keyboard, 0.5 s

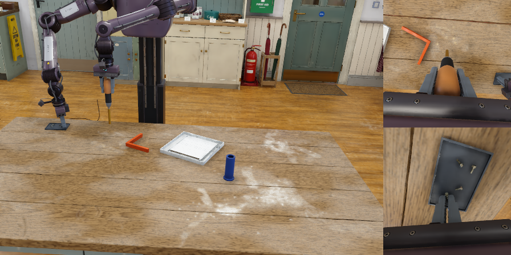R -667 845 1798, 8 100 4, -36 -1 93, 4. L -375 575 1625, 0 100 0, -100 0 6, 35. Base. Camera 862, 2 42 91, 100 -4 0

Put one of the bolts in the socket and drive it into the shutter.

R> a2 f2 k2 j4 z10 L> x10
